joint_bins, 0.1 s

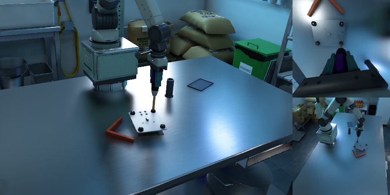R joints 8 34 20 116 -20 34 -62, 426 32 189, 0 0 -100, -100 4 0, 32. Camera 1450 -645 749, -75 47 -46, 50 86 6

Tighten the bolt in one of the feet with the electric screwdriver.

128 128 128 128 128 128 128 0
